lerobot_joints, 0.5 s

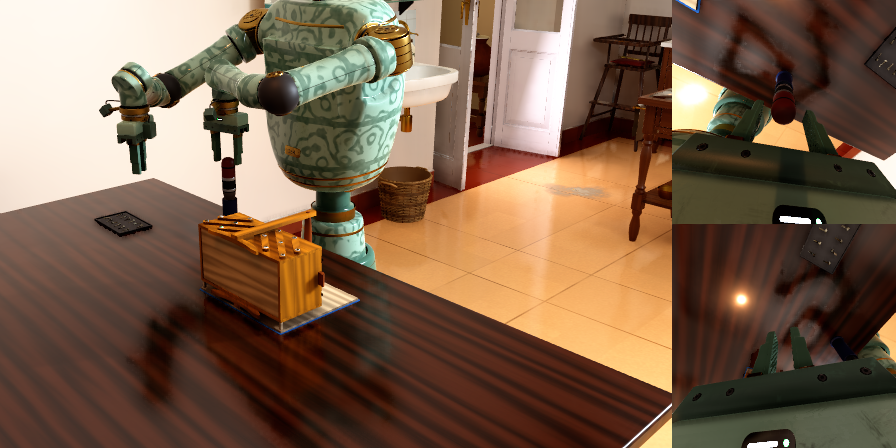R joints 63 21 -53 85 110 -139 -23, 520 -141 212, 0 0 -100, -82 -58 0, 19. L joints 83 -3 -94 104 -137 109 88, 297 -86 204, 0 0 -100, 26 -97 -1, 56. Torso joints 370. Base. Camera 1432 1478 757, -65 -67 -36, -72 70 1
{"right_j1.pos": 63.1, "right_j2.pos": 21.2, "right_j3.pos": -52.6, "right_j4.pos": 85.2, "right_j5.pos": 109.8, "right_j6.pos": -139.3, "right_j7.pos": -23.4, "right_grip.pos": 18, "left_j1.pos": 83.2, "left_j2.pos": -3.1, "left_j3.pos": -94.4, "left_j4.pos": 103.9, "left_j5.pos": -137.5, "left_j6.pos": 108.8, "left_j7.pos": 87.5, "left_grip.pos": 51, "t1.pos": 370.4, "forward.pos": 0.0, "left.pos": 0.0, "turn_left.pos": 0.0}

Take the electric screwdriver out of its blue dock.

{"right_j1.pos": 63.0, "right_j2.pos": 21.2, "right_j3.pos": -52.5, "right_j4.pos": 85.4, "right_j5.pos": 109.7, "right_j6.pos": -139.2, "right_j7.pos": -23.4, "right_grip.pos": 18, "left_j1.pos": 78.0, "left_j2.pos": -3.1, "left_j3.pos": -99.0, "left_j4.pos": 101.2, "left_j5.pos": -141.4, "left_j6.pos": 103.9, "left_j7.pos": 88.7, "left_grip.pos": 53, "t1.pos": 370.4, "forward.pos": 0.0, "left.pos": 0.0, "turn_left.pos": 0.0}
